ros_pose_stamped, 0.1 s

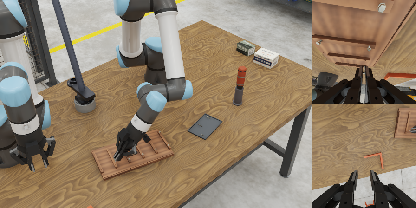R 481 -421 301, 1 -1 -100, 27 96 0, 30. L 429 -101 67, -17 -59 -79, 98 -17 -8, 6. Camera 1312 -627 1140, -60 49 -63, 65 76 -2
right_pose: {position: {x: 0.4808, y: -0.4206, z: 0.3010}, orientation: {x: 0.137, y: 0.991, z: -0.002, w: 0.005}}
right_gripper: {position: 0.0300}
left_pose: {position: {x: 0.4288, y: -0.1009, z: 0.0672}, orientation: {x: 0.715, y: 0.619, z: -0.272, w: 0.178}}
left_gripper: {position: 0.0062}

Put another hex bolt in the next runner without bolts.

left_pose: {position: {x: 0.4288, y: -0.1006, z: 0.0588}, orientation: {x: 0.713, y: 0.618, z: -0.276, w: 0.184}}
left_gripper: {position: 0.0049}
